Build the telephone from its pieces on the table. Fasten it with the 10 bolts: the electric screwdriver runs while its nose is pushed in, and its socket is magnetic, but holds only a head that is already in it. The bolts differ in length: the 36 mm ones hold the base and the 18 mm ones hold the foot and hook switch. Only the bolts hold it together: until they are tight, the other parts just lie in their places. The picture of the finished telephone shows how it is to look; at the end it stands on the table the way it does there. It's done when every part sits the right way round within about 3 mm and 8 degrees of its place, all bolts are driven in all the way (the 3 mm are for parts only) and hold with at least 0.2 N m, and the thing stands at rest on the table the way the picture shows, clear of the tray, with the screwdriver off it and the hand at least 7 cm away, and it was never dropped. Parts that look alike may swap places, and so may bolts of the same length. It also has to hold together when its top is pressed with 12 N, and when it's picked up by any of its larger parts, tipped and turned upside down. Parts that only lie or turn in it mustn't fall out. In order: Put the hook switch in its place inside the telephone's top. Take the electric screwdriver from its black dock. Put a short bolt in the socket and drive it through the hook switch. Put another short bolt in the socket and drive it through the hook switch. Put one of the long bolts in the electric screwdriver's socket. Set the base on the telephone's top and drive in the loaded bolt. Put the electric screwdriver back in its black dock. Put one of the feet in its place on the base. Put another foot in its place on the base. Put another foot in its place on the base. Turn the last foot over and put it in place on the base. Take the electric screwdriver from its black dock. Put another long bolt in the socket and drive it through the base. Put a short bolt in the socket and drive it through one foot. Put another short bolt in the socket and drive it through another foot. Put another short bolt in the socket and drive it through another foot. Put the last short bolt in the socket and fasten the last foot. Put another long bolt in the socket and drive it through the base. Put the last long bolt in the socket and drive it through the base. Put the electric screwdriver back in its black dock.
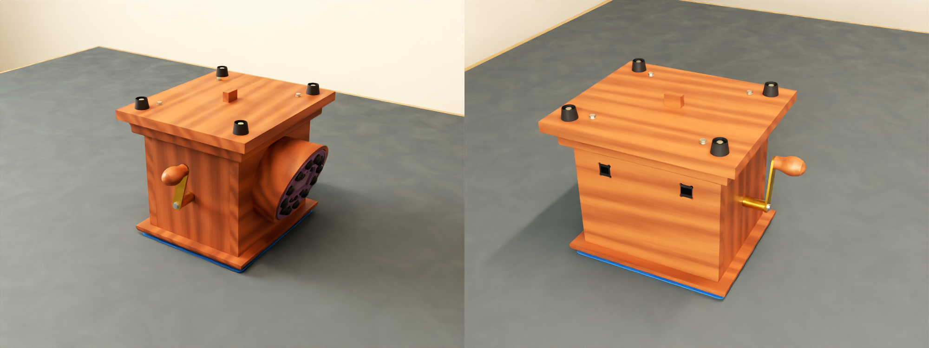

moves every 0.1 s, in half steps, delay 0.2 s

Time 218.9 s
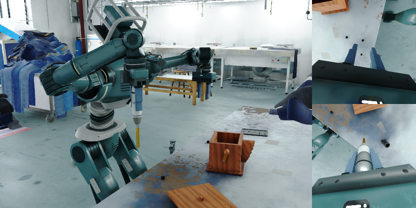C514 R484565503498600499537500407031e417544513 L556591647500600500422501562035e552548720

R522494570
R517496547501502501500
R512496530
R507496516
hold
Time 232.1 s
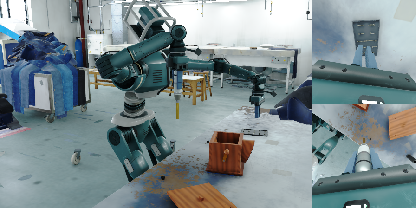C514 R520563573497600500531501405031e452540569 L641633700501600501449501414010e597565759

L505502494499424499500
L504502493499422499500
L504502493500422500500
L504502493499418501500
L504502493499420501500
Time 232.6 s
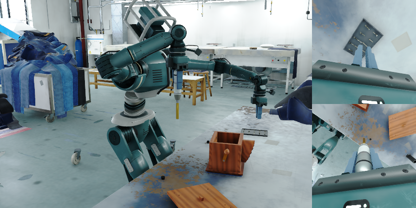C514 R520563573497600500531501405031e452540569 L643634697501600501516501401010e597566757

L504502493500424500500
L504504493500428500500
L504508493500430500500e502498489
L504518496500438500500
L504526498500452500500
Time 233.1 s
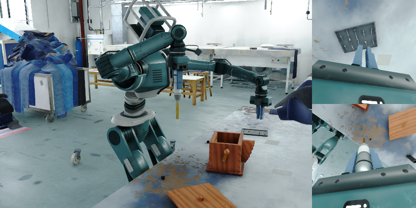C514 R520563573497600500531501405031e452540569 L645634695499600501576501435010e598567754

L503534503499466501500
L503536503500482500500
L503532503
L500524503
L500514503
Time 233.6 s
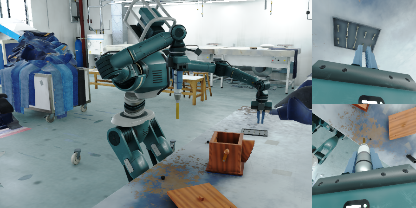C514 R520563573497600500531501405031e453540569 L647641695499600500595501469010e598569751

hold
hold
hold
hold
hold
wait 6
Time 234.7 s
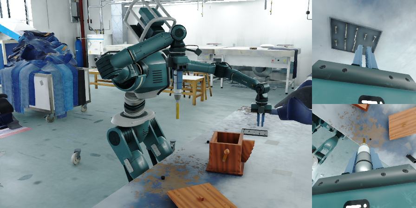C514 R520563573497600500531501405031e453540569 L647645696499600500595501469010e598571751

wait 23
L502508504
L502520510
L503532514
L505538518499498501500
L505534513
L502528507
L501518501
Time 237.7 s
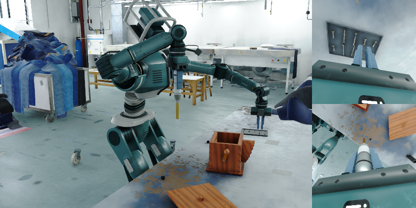C514 R520563573497600500531501405031e453540569 L648650698499600500595501469010e597573751

L499514501
L500510500
hold
hold
hold
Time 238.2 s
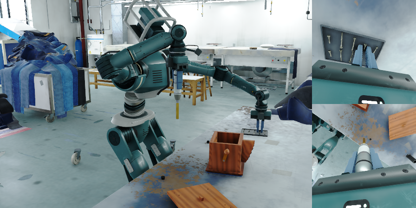C514 R520563573497600500531501405031e453540569 L648655699498600500595502470010e597576750

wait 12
L500502500500500500497
hold
hold
L499502501500500500497
hold
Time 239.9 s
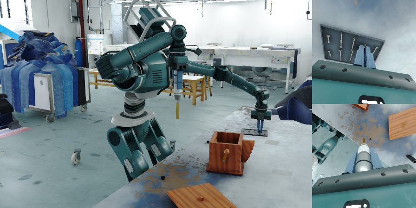C514 R520563573497600500531501405031e453540569 L648655699498600500595501470004e597576750

hold
hold
hold
L500502500500500500508
hold
hold
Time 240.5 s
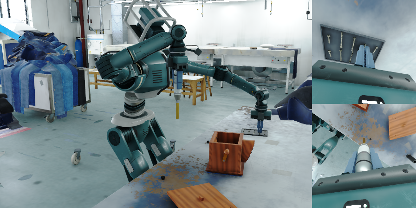C514 R520563573497600500531501405031e453540569 L648655699499600500595501470002e597576750

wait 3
R501498501 L501500501
R506498505 L501496501
R515498514e509486503 L500486500
R528496526 L501470499
R541494538 L498458496499504501500
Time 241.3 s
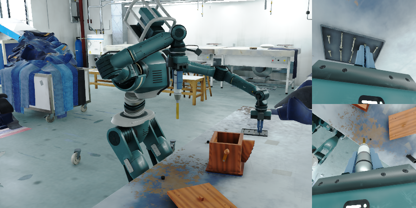C514 R520563574497600500531501405031e453540569 L648655699499600500595501470002e597576750

R554496551e550474505 L497452492496510502500
R564496560 L491452486493518502500
R573496568 L484456479487530502500
R579498571 L476462470482544505500
R579498568 L470470461476558505500
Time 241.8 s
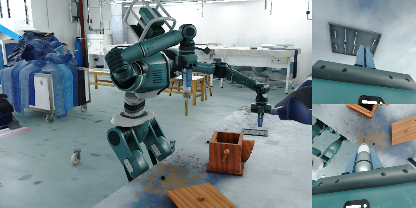C514 R532563584497600500531501405031e464534570 L647645697498600497593501463002e597571753

R576498565e577474529 L463476455472568504500
R573498568 L462478453469570501500
R575496572 L462478453467570500500
R579496574 L462476450465572497500
R582496571 L460476449462570494500
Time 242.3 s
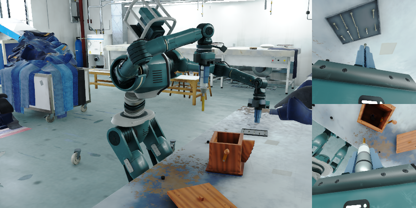C514 R552562602497600500531501405031e485527577 L638637687489597479562490422002e596571757

R579498568500500497500 L456476448457568490500
R576498565 L456474448454566487500
R571498564 L457472449454566485500
R567502560 L459472448451564482500
R557508550 L459474448450558478500
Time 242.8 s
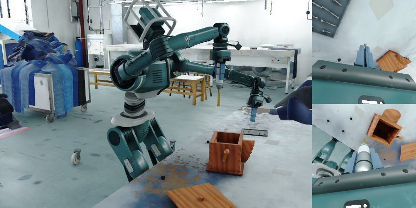C514 R572562621497600500531501405031e507525591 L627630674475587457505457410002e595575759

R544514538 L457472446448556476500
R529516524 L459472445447552472500
R517514514e512500517 L461472445445548471500
R509510508 L461472445442544468500
R503506506 L460468446442540465500
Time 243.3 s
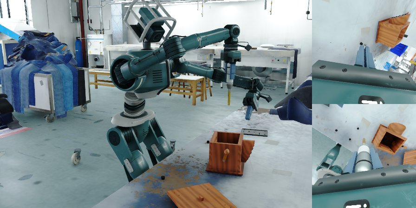C514 R586565633497600500531501405031e519526604 L616622661463569438453428448002e594581757

L460468449441536464500
L459468448439532460500
L459468448438528458500
L460466446438522455500
L461466448438518455500
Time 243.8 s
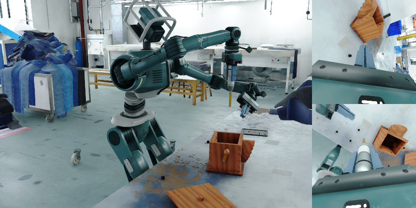C514 R587567634498600500531500405031e520526605 L605615648457545422422437507002e591591754

L462468450442514457500
L469474457451508462500
L476480467459504470500
L484486479472504480500
L491492489484502488500
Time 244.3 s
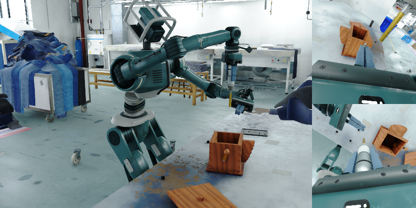C514 R587567634498600500531501405031e520526605 L595607635456517412410485542002e584603748

hold
L499500499
hold
hold
hold
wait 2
